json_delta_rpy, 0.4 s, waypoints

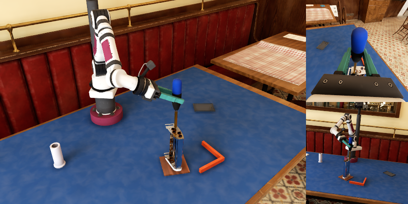R 370 -297 311, 85 29 -43, 32 -95 1, 34. Camera 354 -1134 804, -8 85 -52, 100 9 0

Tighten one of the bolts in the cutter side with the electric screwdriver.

{"arm": {"position": {"x": -0.1, "y": 0.7, "z": -2.9}, "rotation": {"roll": 0.3, "pitch": 0.5, "yaw": 0.1}, "grip": 0.00}}
